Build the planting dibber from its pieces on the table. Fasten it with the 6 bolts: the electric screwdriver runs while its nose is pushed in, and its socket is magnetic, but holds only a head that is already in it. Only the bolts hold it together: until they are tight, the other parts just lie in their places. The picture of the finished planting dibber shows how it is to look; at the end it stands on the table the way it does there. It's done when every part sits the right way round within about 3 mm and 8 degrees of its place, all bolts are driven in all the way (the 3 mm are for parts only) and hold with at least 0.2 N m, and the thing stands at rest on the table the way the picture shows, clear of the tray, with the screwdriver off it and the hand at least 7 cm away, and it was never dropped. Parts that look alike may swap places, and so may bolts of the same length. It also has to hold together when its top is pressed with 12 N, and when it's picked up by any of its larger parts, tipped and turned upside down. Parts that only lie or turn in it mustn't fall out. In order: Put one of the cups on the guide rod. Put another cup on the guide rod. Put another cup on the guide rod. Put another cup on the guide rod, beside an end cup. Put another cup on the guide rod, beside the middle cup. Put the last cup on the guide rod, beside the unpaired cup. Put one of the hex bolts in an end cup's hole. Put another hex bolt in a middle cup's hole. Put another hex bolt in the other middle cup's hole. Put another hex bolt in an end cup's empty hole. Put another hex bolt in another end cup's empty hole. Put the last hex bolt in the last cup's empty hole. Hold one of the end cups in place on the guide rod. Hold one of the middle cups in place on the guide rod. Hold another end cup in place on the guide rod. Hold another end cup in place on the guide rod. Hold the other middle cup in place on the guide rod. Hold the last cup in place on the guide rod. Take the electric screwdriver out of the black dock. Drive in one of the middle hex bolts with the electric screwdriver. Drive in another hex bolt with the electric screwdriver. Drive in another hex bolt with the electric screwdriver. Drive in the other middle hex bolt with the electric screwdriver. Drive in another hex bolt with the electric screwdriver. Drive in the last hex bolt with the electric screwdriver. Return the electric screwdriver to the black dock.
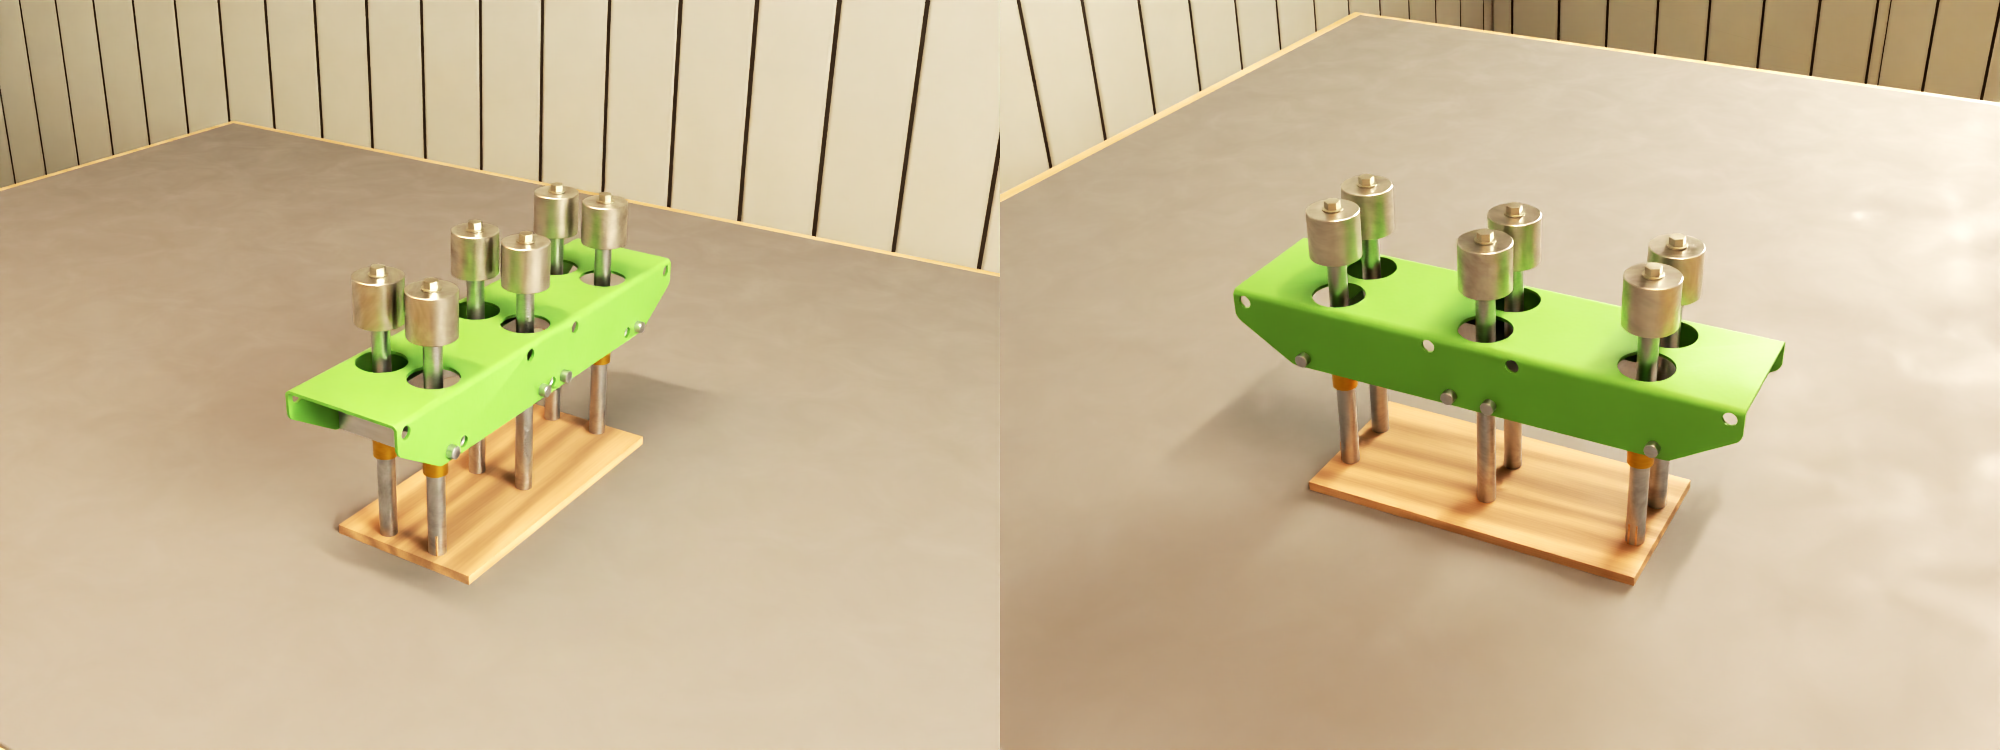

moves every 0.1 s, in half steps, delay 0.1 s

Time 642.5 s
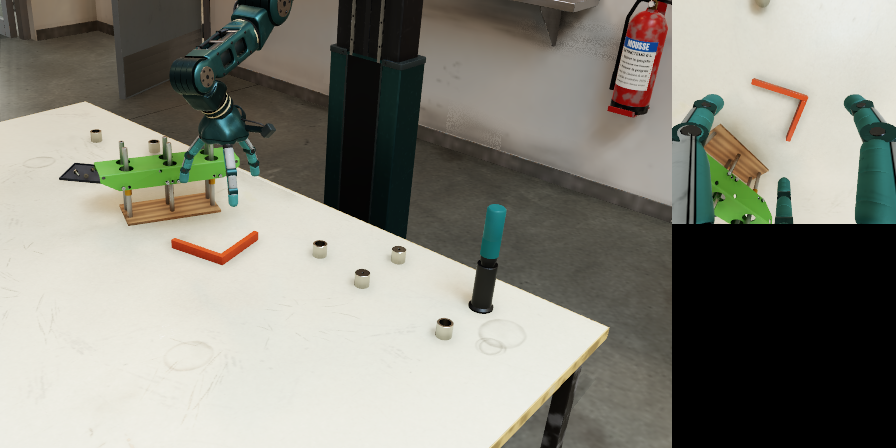C527 R454660601500600500434500425148t500416653i573542653m427542653e472578642

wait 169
R502500496497496499500t500504500i497498500m503498500
R512502481490486499500t500509500i492495500m508495500
R523506465483474499500t500512500i490494500m510494500
R533506451477460500500t500510500i491495500m509495500
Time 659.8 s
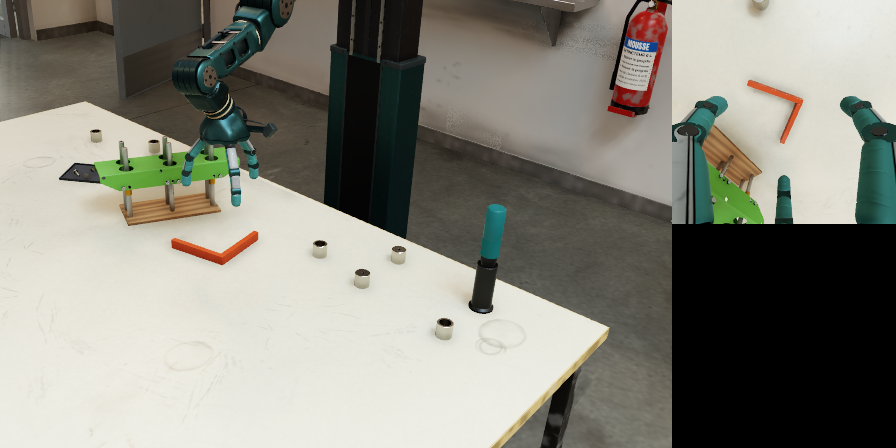C527 R456660598501600495439497421138t500422653i567539653m433539653e472579643

R541504444472452501500t500507500i491495500m509495500
R547502443471448499500t500505500i491495500m509495500
R549500446474448500500t500505500i491495500m509495500
R550496452475448501500t500506500i491495500m509495500
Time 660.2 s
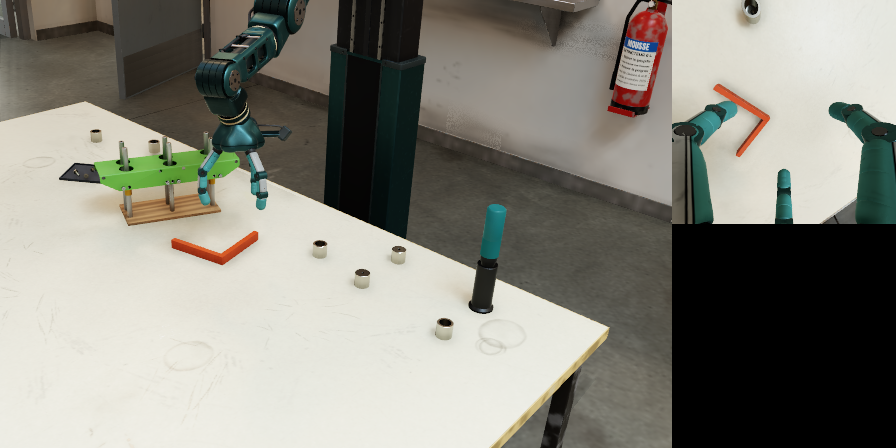C527 R465661586506597477470480407115t500432653i556532653m444532653e479582642

R554496457477446500500t500507500i490495500m510495500
R556494461477446500500t500508500i490494500m510494500
R556492465478446502500t500508500i490494500m510494500
R558494471480446503500t500508500i490494500m510494500
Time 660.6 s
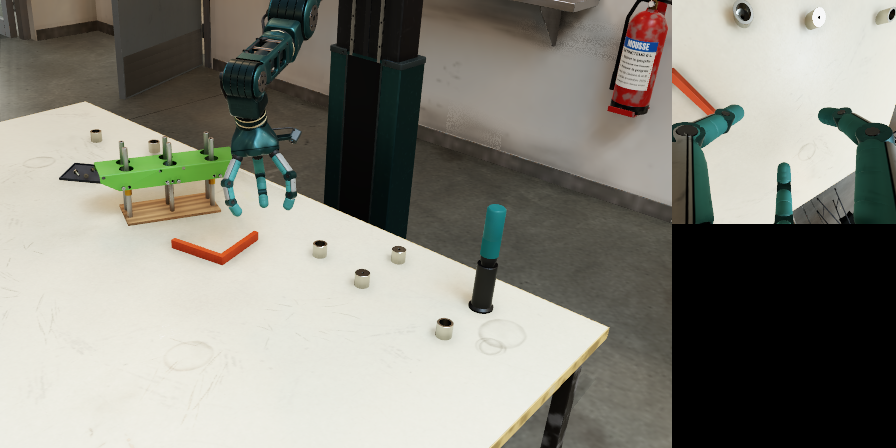C527 R477659577518592465508463407092t500441653i545526653m455526653e486585642

R556492477482444504500t500508500i490494500m510494500
R558490480482444504500t500508500i489494500m511494500
R559492485484444505500t500510500i494497500m506497500
R556492489485444507500t500512500i495497500m505497500
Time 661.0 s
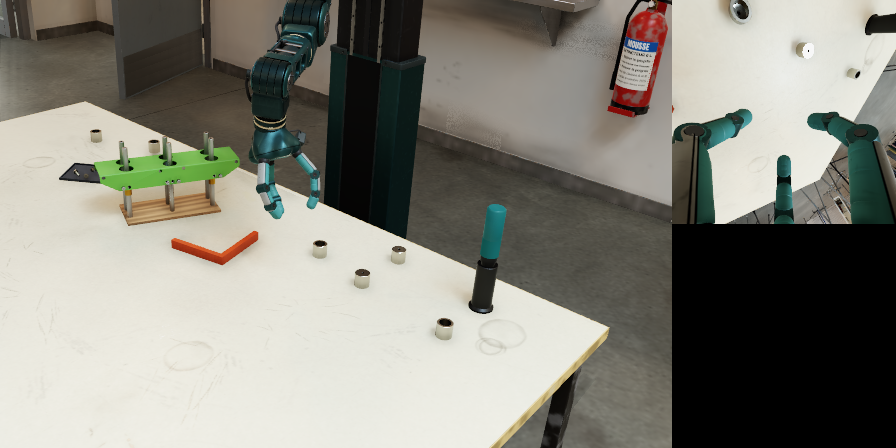C527 R490658572530588463545453425067t500451653i533519653m467519653e492588644

R555494494486444508500t500512500i497498500m503498500
R553494498486444508500t500502499i496498499m504498499
R549494500487444510500t500511497i483490494m517490494
R549494503489444512500t500522492i471484486m529484486
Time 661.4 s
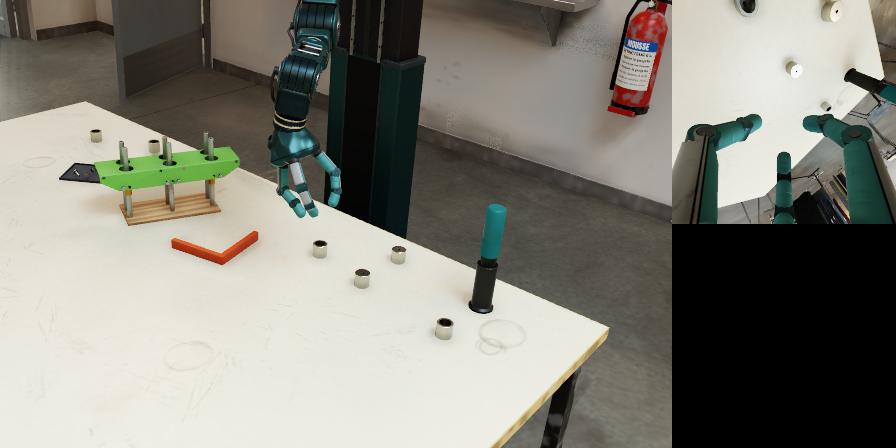C527 R502656571539587469574450455053t500461652i529517652m471517652e498591646

R547492504490444514500t500528489i468482481m532482481
R543492509491444515500t500496503i512507505m488507505
R540492511491444515500
R538492512492444517500
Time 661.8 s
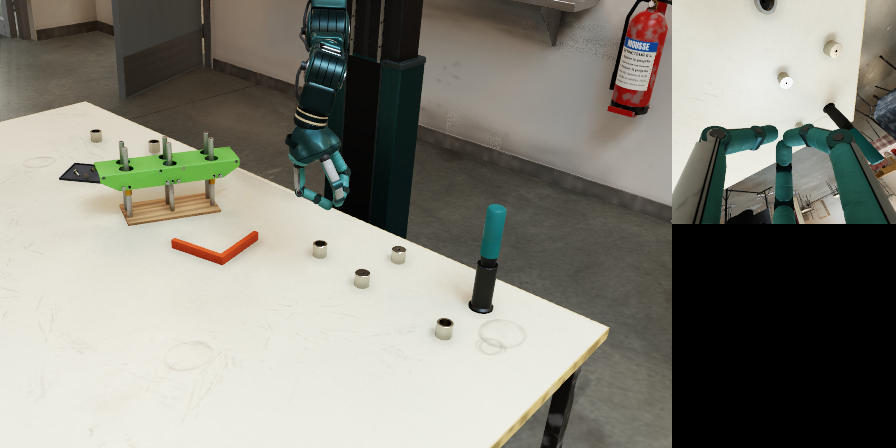C527 R512655573541589480590457494017t500478648i512507647m488507647e504594649

R533492512493446519500
R531492512491446520500i504502500m496502500
R527492514492446521500
R524492516493448523500
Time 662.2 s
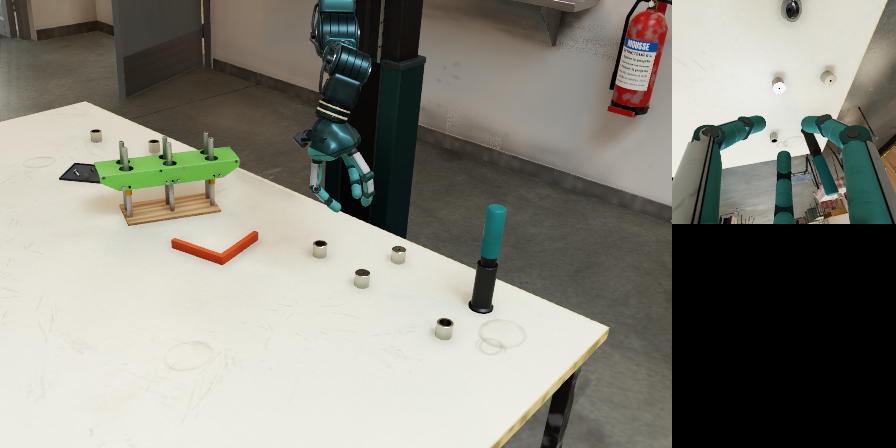C527 R518653575534594490590471534049t500467653i528516653m472516653e508597652

R522490512492448526500
R519488512492450526500
R515486509492452526500
R511488510494458525500
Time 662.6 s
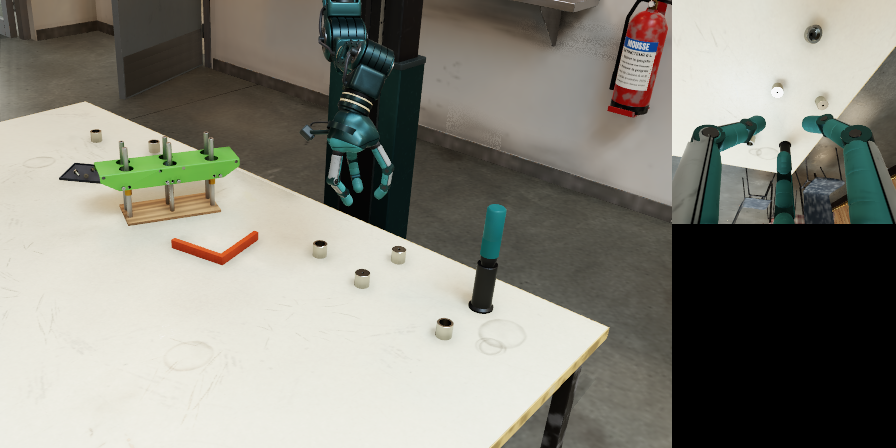C527 R522651578518598495574490567050t500466653i529517652m471517652e513599657

R509490506495466519500
R505494504497476514500
R503496501497484511500
hold
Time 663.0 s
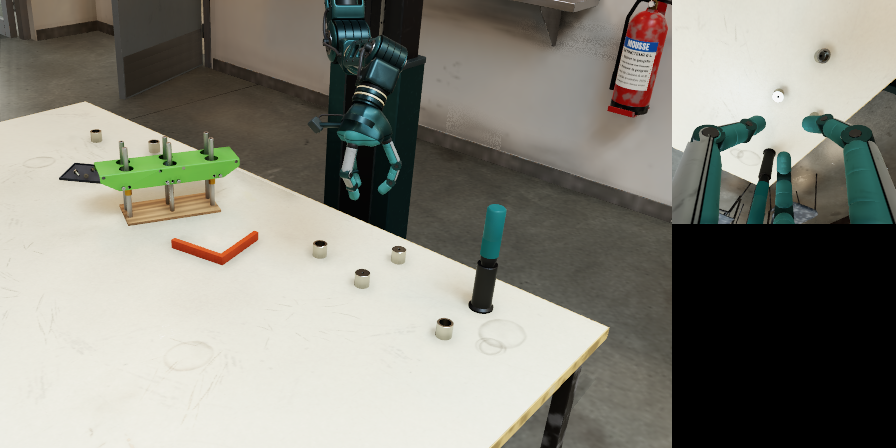C527 R523649579506600495557501582050t500466653i529517652m471517652e515601660

hold
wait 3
R500502500
R500512500e500512500
R500526500e500526500
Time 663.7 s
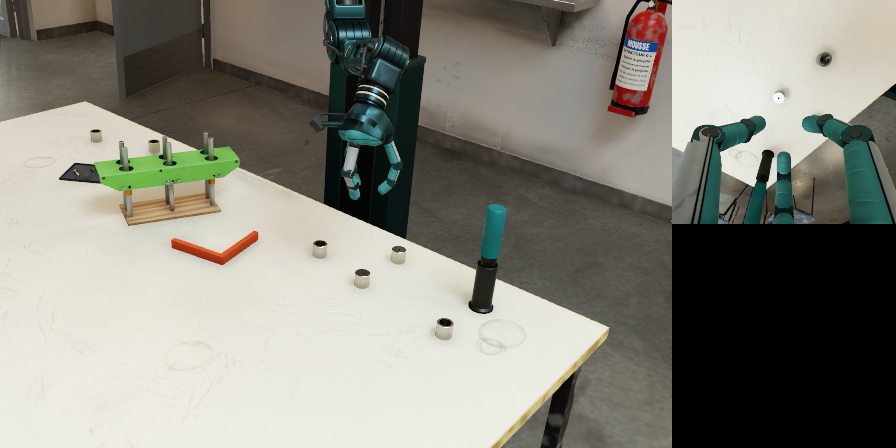C527 R523649579504600494556502583050t500466653i529517652m471517652e515602660

R500538500e500540500
R500548500e500550500
R500558500e500560500
R500564500e500568500
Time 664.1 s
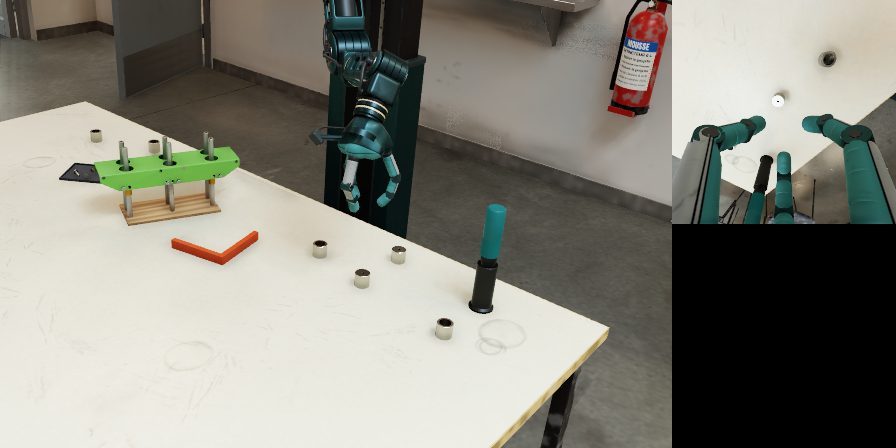C527 R523657579504600494556502583050t500466653i529517652m471517652e515609660

R500566500e499578498
R500566500e501586497
R500564500e500590496
R500558500e501592494
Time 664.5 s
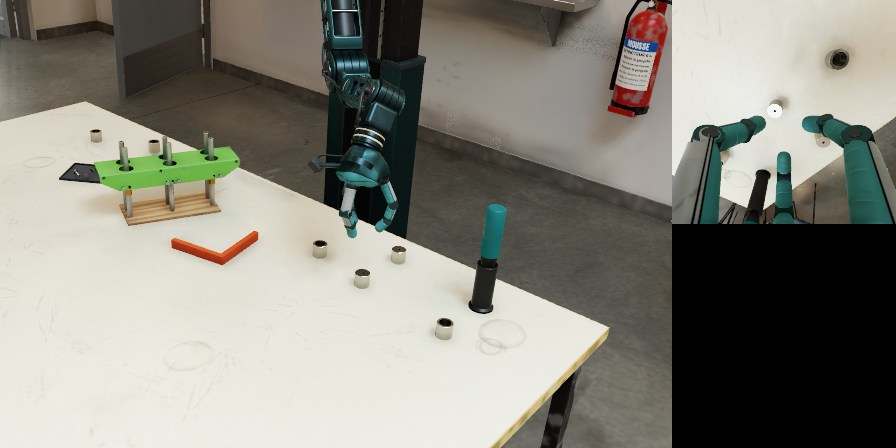C527 R523671579504600494556503583050t500466653i529517652m471517652e515619661

R500548500e502590492
R500536500e502582492
R501524497e502568492
Re502548492
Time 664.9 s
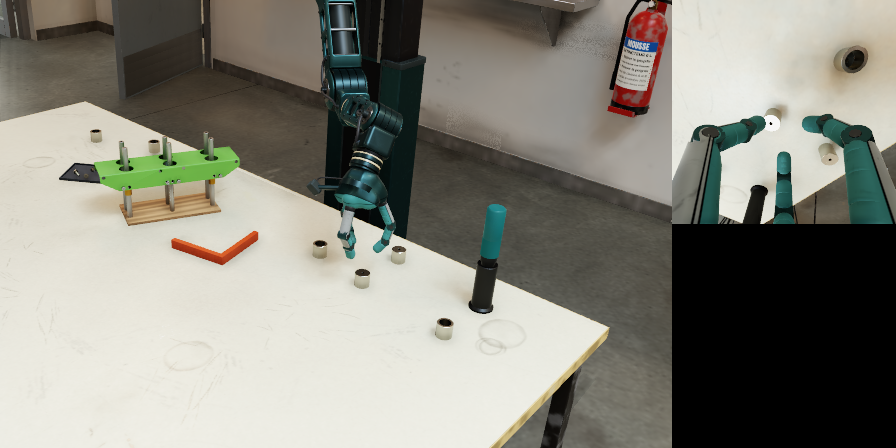C527 R523682579504600494556503583050t500466653i529517652m471517652e515630662

hold
R500498500
hold
hold
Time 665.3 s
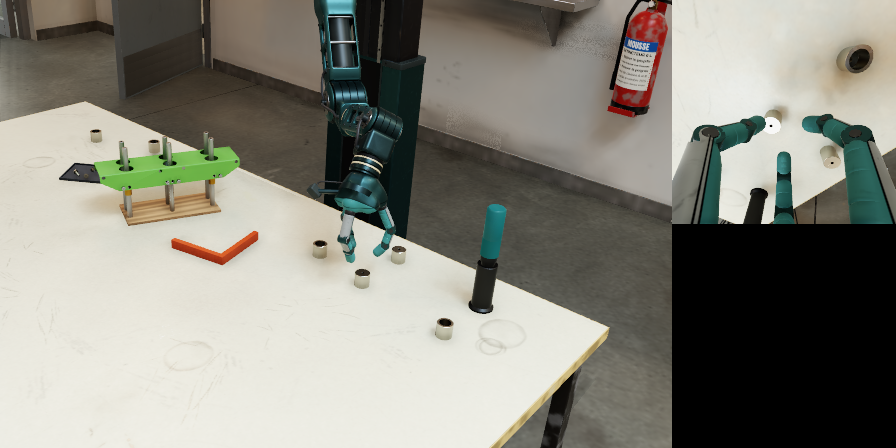C527 R523683579504600494556502583050t500466653i529517652m471517652e515635661

hold
hold
R503506489503494501500
R509514469506484506500
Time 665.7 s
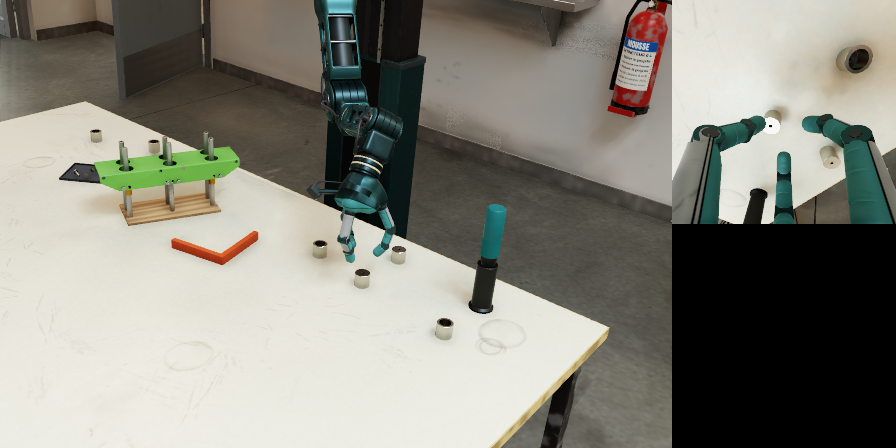C527 R524683579504600495555502583050t500466653i529517652m471517652e515635660

R511518460507482507500
R510522470506484506500
R507516484504490502500
R503506493
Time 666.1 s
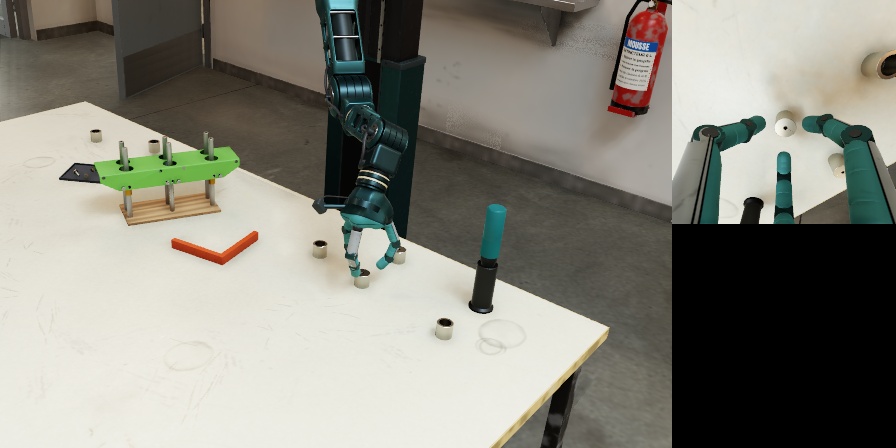C527 R525687573500600500545500589050t500466653i529517652m471517652e517629653

hold
hold
hold
hold
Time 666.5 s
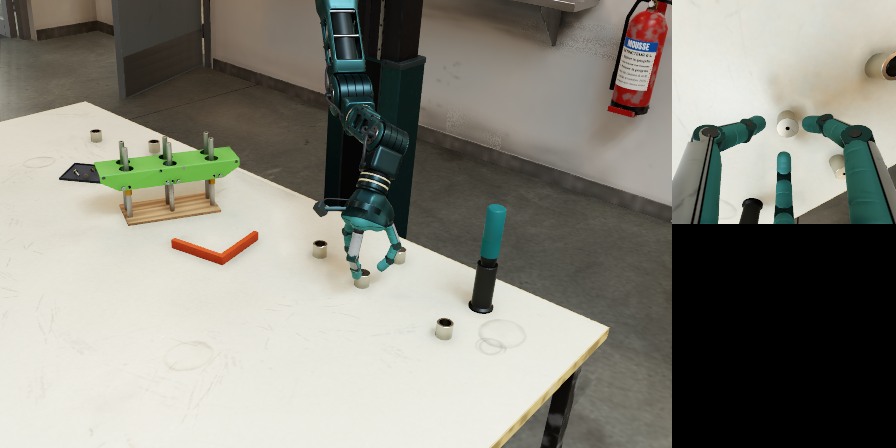C527 R526687572500600500545500590050t500466653i529517652m471517652e518628652

hold
hold
hold
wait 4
R498504504
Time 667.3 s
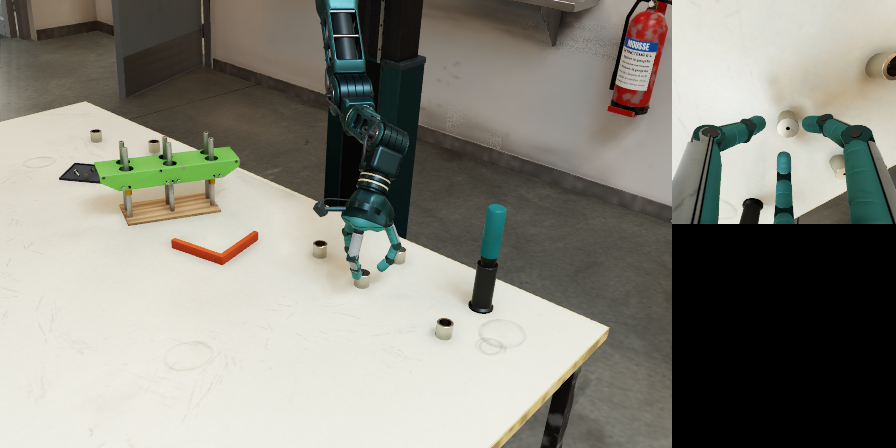C527 R526688572500600500545500590050t500466653i529517652m471517652e518628652

R496512509
R496520509
R498526504
R500528500498500501500e499510503
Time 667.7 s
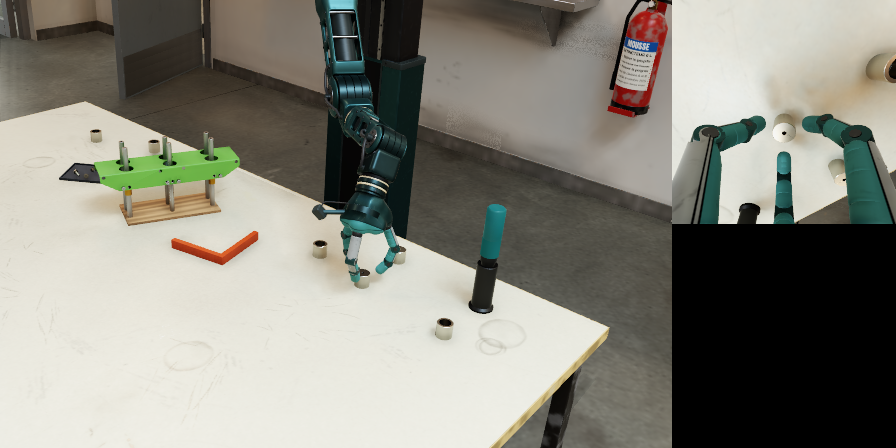C527 R525691574500600500545500590050t500466653i529517652m471517652e517630653

R502526499
R501520502
hold
hold
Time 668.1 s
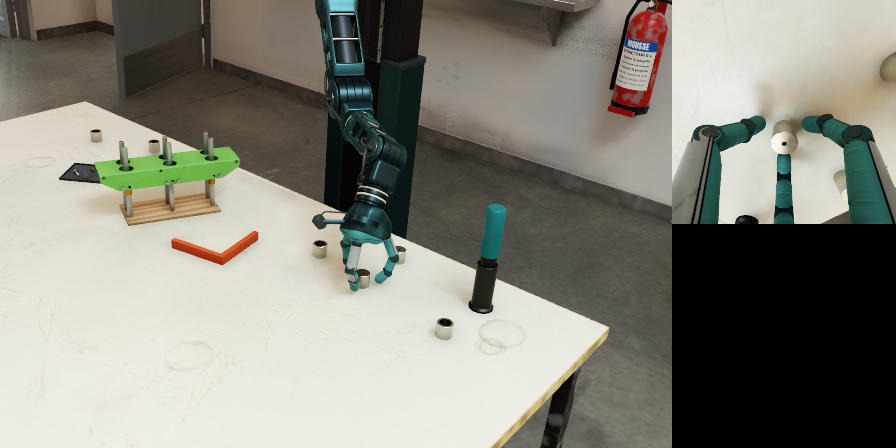C527 R525695573500600500545501590050t500466653i529517652m471517652e517631653

Rt500502499
Rt500507499i495497500m505497500
Rt500513500i490494500m510494500
Ri490494500m510494500
Rt500511500i490494500m510494500
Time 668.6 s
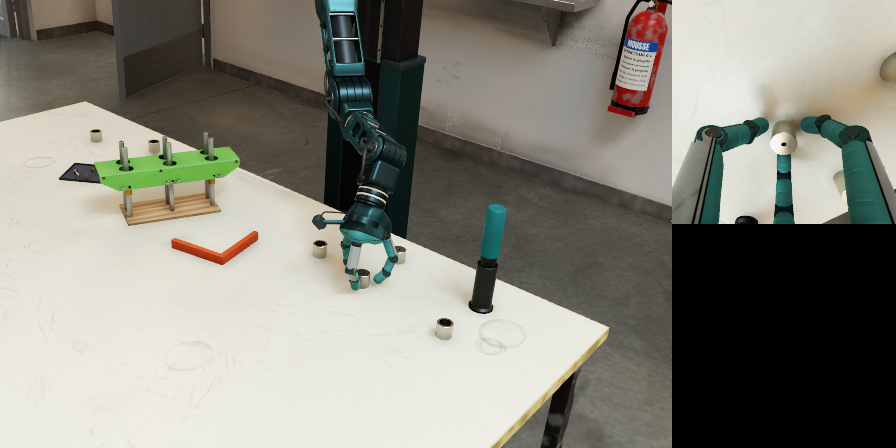C527 R525695573500600499545501590040t500473652i525515652m475515652e517631653

Rt500503500i496498500m504498500
R500500500t500502499i499500499m501499499
Rt500507497i493496496m507496496
Rt500512494i487492493m514492493
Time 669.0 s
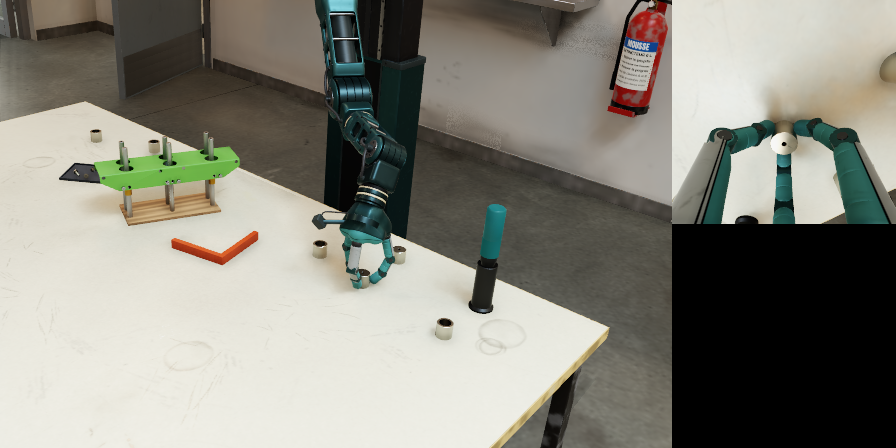C527 R525695573500600499545501590028t500479653i519511653m480511653e517631653

Rt500515493i483490491m517490491
Ri484491492
hold
hold
Rt500513494
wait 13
R497488502500502500500
R492472505
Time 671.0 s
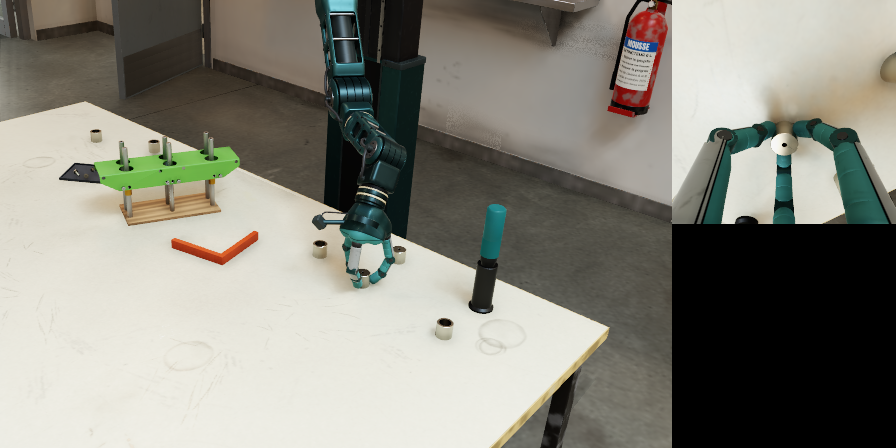C527 R525695573500600499545501590025t500480652i518510652m481511652e517631653

R469462515500508500500
R442462524500516500500
R422462534500522500500
R415460538500526500500
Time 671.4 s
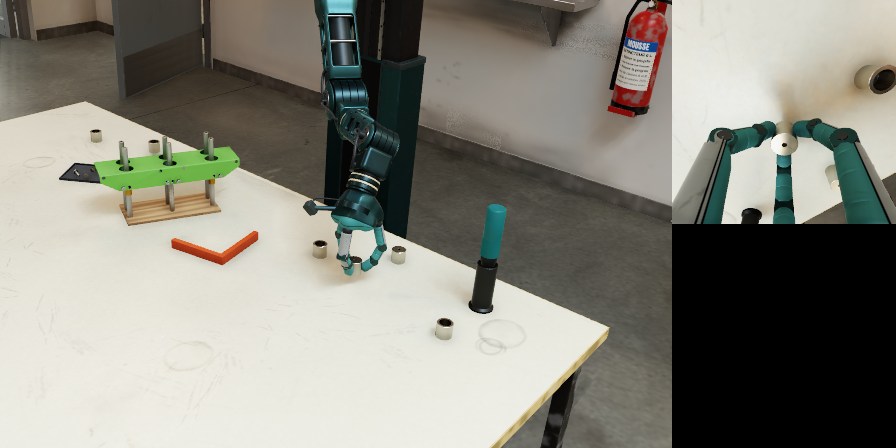C527 R519689576500600499550501587025t500480652i518510652m481511652e514634657

R412462540500526500500
R411464543501526502500
R410466544503528501500
R410468544503528501500
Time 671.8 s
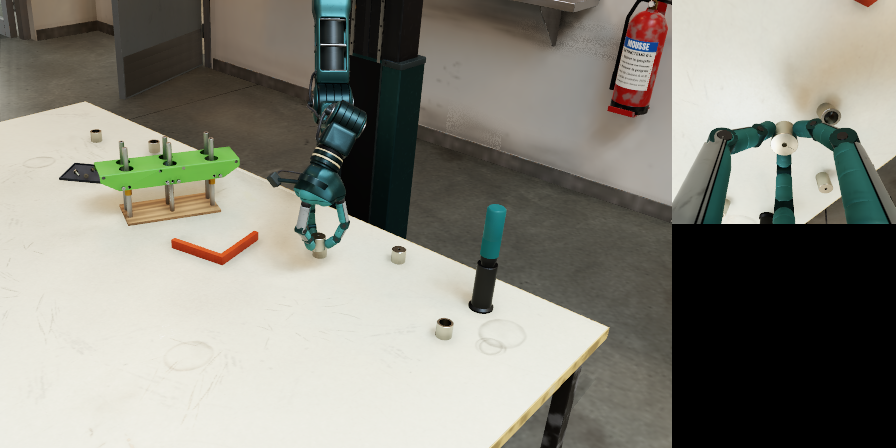C527 R500680585500600498566501575025t500480652i518510652m481511652e507638663

R407468544501528502500
R409468542501526502500
R409464542501526502500i484492492
R410464544501528502500i484492492
